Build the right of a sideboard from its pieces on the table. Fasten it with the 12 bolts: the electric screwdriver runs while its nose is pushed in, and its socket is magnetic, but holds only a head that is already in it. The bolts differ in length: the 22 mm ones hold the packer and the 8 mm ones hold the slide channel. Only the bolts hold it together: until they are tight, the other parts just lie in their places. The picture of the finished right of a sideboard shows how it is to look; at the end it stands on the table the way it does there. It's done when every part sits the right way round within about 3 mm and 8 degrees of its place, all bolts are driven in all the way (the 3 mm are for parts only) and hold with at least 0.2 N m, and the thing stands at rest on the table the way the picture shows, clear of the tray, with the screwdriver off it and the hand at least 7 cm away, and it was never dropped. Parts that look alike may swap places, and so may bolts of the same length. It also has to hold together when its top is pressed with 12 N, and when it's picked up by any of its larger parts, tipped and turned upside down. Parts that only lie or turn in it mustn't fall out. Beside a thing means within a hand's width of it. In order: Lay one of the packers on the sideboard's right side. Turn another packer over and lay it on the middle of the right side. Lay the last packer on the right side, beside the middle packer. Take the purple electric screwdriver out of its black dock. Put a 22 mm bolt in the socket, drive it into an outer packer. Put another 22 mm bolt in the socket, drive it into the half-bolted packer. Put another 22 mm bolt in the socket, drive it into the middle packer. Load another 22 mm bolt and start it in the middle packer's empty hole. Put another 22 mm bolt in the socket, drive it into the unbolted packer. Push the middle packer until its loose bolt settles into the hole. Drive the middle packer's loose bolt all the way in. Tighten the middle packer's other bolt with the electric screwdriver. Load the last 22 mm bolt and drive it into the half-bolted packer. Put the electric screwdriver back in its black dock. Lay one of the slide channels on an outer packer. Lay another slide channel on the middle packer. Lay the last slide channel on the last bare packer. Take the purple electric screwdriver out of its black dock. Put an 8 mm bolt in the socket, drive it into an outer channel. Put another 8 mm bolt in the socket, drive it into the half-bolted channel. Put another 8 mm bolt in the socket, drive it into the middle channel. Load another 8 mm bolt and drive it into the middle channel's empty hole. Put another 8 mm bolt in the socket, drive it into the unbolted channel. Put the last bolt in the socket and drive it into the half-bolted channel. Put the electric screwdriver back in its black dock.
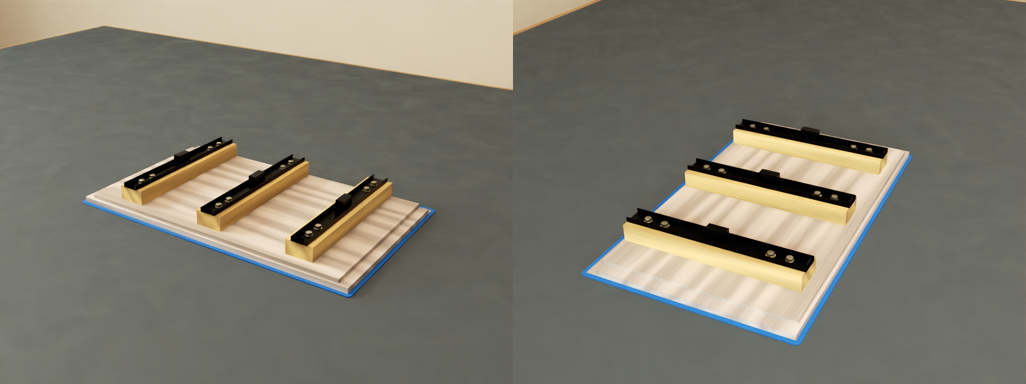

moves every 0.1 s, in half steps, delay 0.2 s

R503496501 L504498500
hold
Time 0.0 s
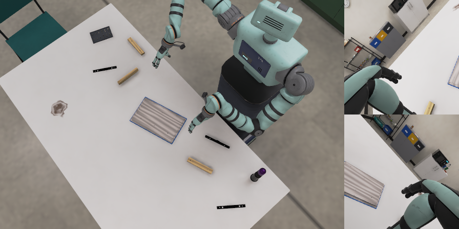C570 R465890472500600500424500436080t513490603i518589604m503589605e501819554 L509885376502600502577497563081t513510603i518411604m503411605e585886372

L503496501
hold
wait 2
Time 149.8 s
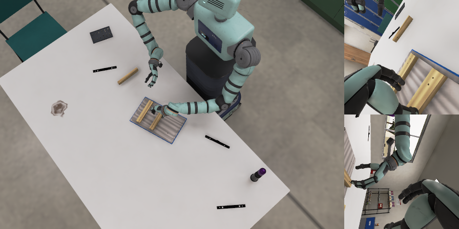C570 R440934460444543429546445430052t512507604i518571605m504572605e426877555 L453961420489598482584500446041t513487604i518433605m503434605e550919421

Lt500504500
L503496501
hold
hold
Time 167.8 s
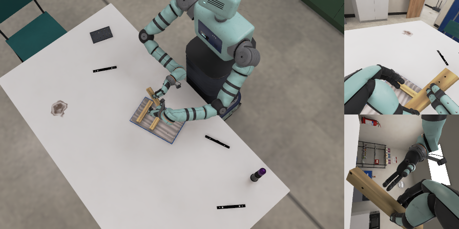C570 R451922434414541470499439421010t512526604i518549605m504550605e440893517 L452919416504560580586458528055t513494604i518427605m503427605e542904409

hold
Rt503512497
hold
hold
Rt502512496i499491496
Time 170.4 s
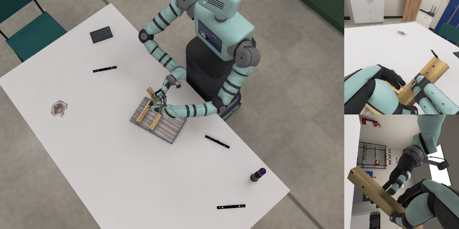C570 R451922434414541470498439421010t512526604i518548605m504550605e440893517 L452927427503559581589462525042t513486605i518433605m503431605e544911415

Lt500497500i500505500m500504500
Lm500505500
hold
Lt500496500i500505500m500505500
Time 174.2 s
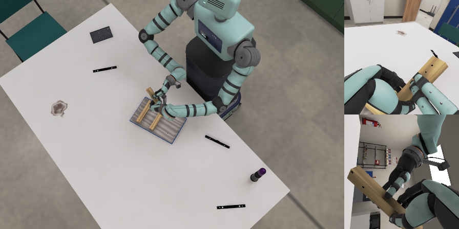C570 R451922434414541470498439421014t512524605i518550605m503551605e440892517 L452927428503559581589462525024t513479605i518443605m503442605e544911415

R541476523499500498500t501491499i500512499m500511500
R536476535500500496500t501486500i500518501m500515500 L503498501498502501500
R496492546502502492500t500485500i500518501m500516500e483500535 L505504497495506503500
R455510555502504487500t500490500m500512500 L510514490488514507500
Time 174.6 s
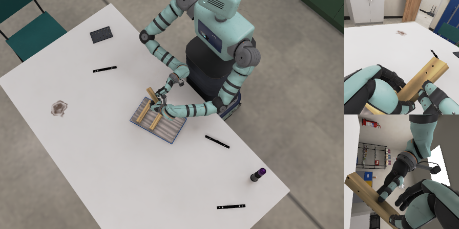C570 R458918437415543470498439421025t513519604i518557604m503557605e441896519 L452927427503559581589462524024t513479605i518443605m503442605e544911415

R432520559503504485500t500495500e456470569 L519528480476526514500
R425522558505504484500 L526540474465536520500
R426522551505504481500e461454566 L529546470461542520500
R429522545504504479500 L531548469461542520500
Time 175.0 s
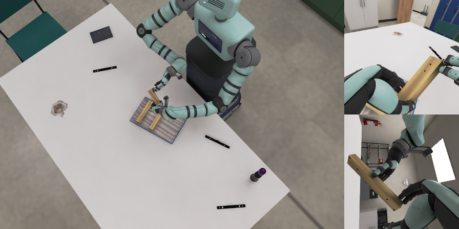C570 R448921449419552472490442419051t513507604i518571605m503571605e433890533 L455933424509570571595472515025t515479605i518441606m503443605e546912415

R429524540504504479500e475450553 L532546471463540521500
R431528528507504475500 L533544472463542521500i499507498
R438538505509506467500 L533546472461542520500
R450542485510508465500 L534550471461540520500
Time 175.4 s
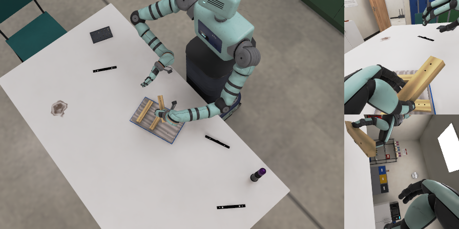C570 R433927458426563476481446418052t513507604i518571605m503572605e428882543 L461943417514587547599487493024t513479605i518442606m503443605e549914415

R466538476507506468500e497480479 L535548469462540522500i500506499
R480526477505504476500 L533546470465540520500
R493510488 L527536478471532514500
R499500498501500497500 L518524487480520509500
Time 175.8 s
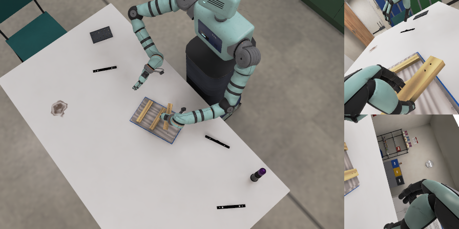C570 R422938456445582484463459416052t513507604i518571605m503572605e426875542 L469956409508599512592498461025t513479605i517442606m503443605e557918416

L509508495490510506500
hold
hold
hold
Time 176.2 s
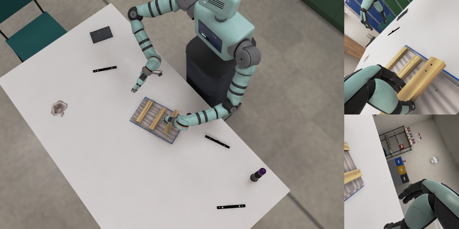C570 R421939455448584485462461416052t513507604i518571605m503572605e426875542 L472961406502600499586498449024t513479605i518442606m503443605e559919417

hold
hold
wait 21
L501502497502502499500
L501520486509512495500
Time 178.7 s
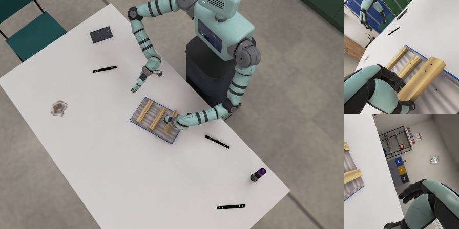C570 R421939455448584485462461416052t513507604i518571605m503572605e426875542 L471961406502600499586498449024t513479605i518442606m503443605e559919417

L500534475512518493500
L499534482509512495500
L500524496503506498500
L503510501
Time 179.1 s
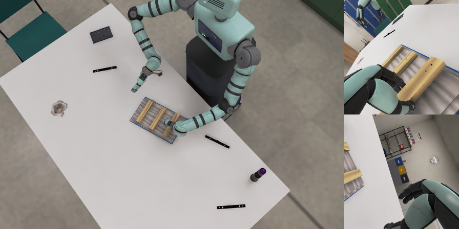C570 R421939455448584485462461416052t513507604i518571605m503572605e426875542 L471968403506600506581499441024t513479605i518442606m503443605e552915415

L503498501
hold
hold
hold
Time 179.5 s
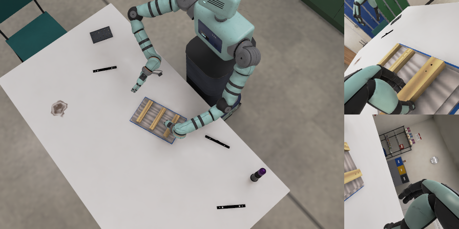C570 R421939455448584485462461416052t513507604i518571605m503572605e426875542 L471970402506600506580499440024t513479605i518442606m503443605e551915415

hold
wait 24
Li500507498
hold
hold
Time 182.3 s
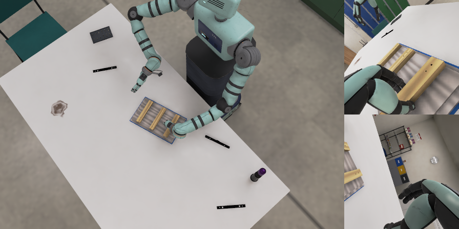C570 R421939455448584485462461416052t513507604i518571605m503572605e426875542 L471970402506600506580498440024t513479605i518442606m503443605e551915415

hold
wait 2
Lt502493499
L500496500
Li499506499
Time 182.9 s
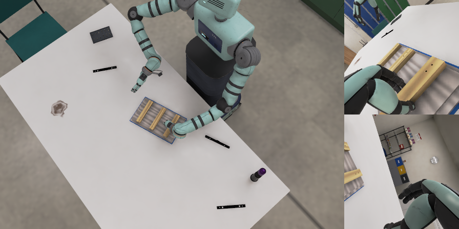C570 R421939455448584485462461416052t513507604i518571605m503572605e426875542 L471970402506600506580498440024t513480605i518443605m503443605e551915415

L501498502
L501500502t501493498
L503502501
hold
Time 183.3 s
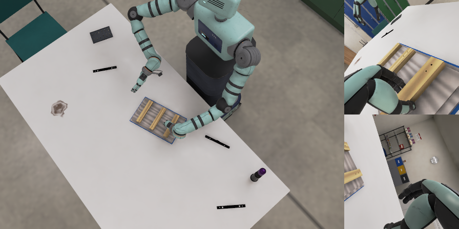C570 R421939455448584485462461416052t513507604i518571605m503572605e426875542 L471970402506600506580498440025t513480605i517442606m503443605e551914415

hold
L501498502t500494499
hold
hold
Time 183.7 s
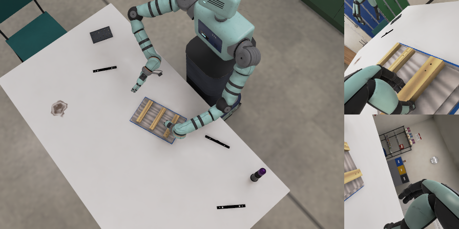C570 R421939455448584485462461416052t513507604i518571605m503572605e426875542 L471970402506600506580498440024t513479604i517442606m503443605e550914415

Lt500493499
hold
hold
L503498501
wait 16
Lt500493499
hold
hold
Li500506498
hold
hold
hold
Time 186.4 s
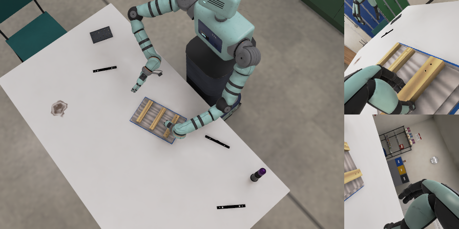C570 R421939455448584485462461416052t513507604i518571605m503572605e426875542 L471970402506600506580498440024t513480605i517443605m503443605e550914415

hold
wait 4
L503498501497500499500
L503498501497502499500
L503498501498504501500
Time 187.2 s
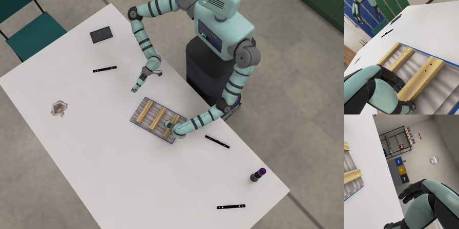C570 R421939455448584485462461416052t513507604i518571605m503572605e426875542 L471971402506600505580498440024t513480605i517443605m503443605e551915415

L503498501
hold
L502498499t499493499
hold
L500498500i500506499
hold
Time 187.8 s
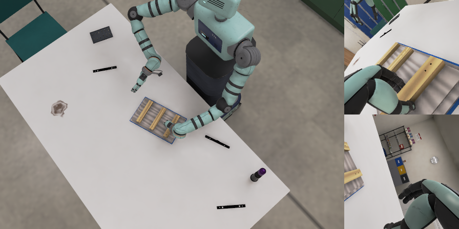C570 R421939455448584485462461416052t513507604i518571605m503572605e426875542 L471971402506600504579498439024t513479605i517442605m503443605e550914415

Lt499493498
L501498502t499493498i500506498m500502499
hold
Li500506499
Lm500501500
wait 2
Lt500493499
hold
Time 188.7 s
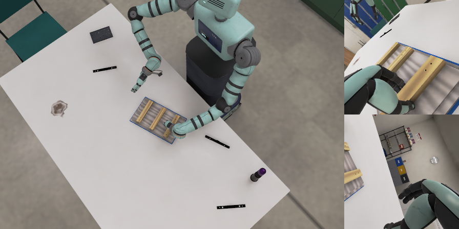C570 R421939455448584485462461416052t513507604i518571605m503572605e426875542 L471971402506600504579498439019t513477605i518446605m503444605e550914415

hold
hold
Lt500494499i500505499m500502500
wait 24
Lt500495499i500504499
Lt500498500i500501500m500501500
Lt500501500i500499500m500499500
Lt500501500i500499500m500498500
Lt500502500i500498500m500497500
Lt500503500i500497500m500497500
Lt500506500i500494500m500494500
Lt500510500i500489500m500487500
Lm500486500
Lm501488500
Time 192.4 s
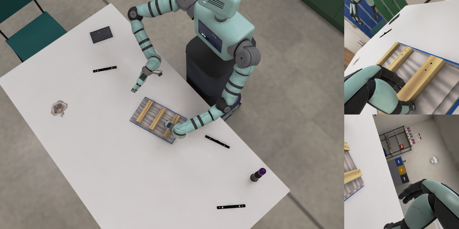C570 R421939455448584485462461416052t513507604i518571605m503572605e426875542 L471971402506600504579498439027t513481605i518442605m503441605e550914415

Lm501492500
Lm501496500
L501490502m500499500
L503452501m500501500
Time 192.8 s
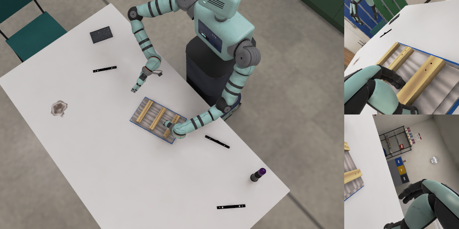C570 R421939455448584485462461416052t513507604i518571605m503572605e426875542 L471971402506600504579498439047t513489605i518433605m504426605e550914415

L502420499m499505501
L503442501m500506501
L503478501m500505500
hold
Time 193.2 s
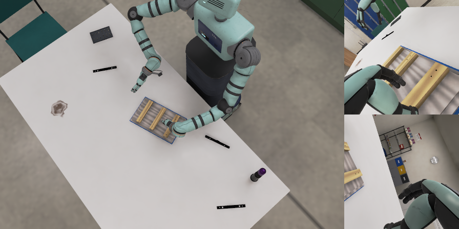C570 R421939455448584485462461416052t513507604i518571605m503572605e426875542 L471960402506600503579497439047t513489605i518433605m504428605e553913413

hold
hold
hold
hold
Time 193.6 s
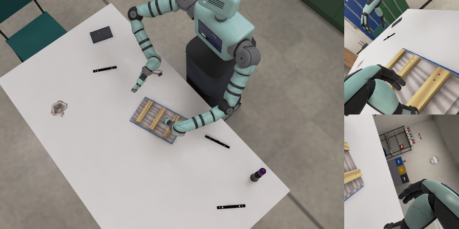C570 R421939455448584485462461416052t513507604i518571605m503572605e426875542 L471960402506600504579498439045t513489605i518433605m504432605e553913412

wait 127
L506496499500498500500t500501500i500499500m500499500
L522490490500488500500e523514501
L544484480498476501500t500503500i500497500m500497500
L567476469497466499500
L583468460498456501500t500503500i500497500m500497500
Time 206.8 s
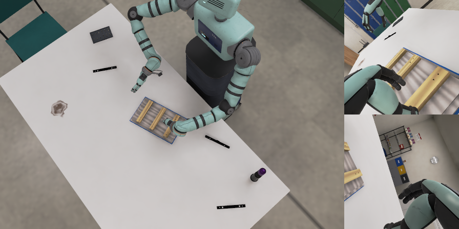C570 R421939455448584485462461416052t513507604i518571605m503572605e426875542 L474959400506600504583497444046t513490605i518432605m504431605e560916412

L590468456498452501500t500503500i500497500m500497500
L590468456497452499500t500504500i500496500m500496500e593504505
L588468457497452499500t500504500i500496500m500496500
L587470455500452500500t500504500i500496500m500496500
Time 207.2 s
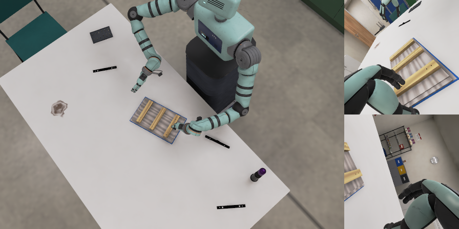C570 R421939455447584485462461416052t513507604i518571605m503572605e426875542 L492952391504600504597497475053t512493605i518428605m504428605e582918412

L588470452500454500500t500504500i500496500m500497500e574494513
L588468452499454503500t500504500i500496500m500496500
L590470456501454506500
L592474459502456508500t500503500i499497500m500496500
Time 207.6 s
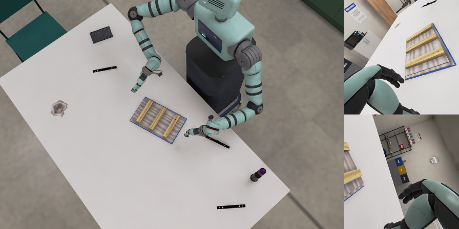C570 R421939455448584485462461416052t513507604i518571605m503572605e426875542 L511946380502600504599498511062t512498605i518423606m504423605e599917415

L589478459504458511500m500498500e558498538
L587480460507458517500t500503500i500497500m500497500
L588482461507460521500
L590484465507462524500t500502500m500498500e541506553
